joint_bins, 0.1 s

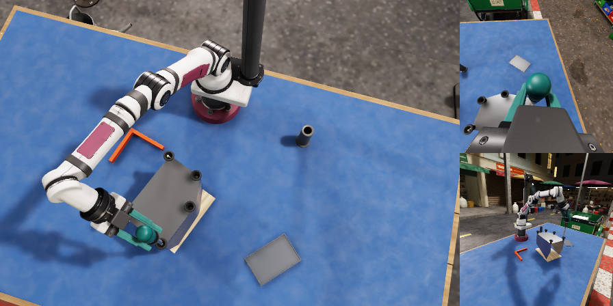R joints 15 44 37 -1 122 -128, 520 20 370, 15 63 -76, 97 -23 0, 34. Camera 560 228 1307, -29 -10 -95, -29 96 -1

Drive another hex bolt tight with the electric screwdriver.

128 128 128 128 128 128 77
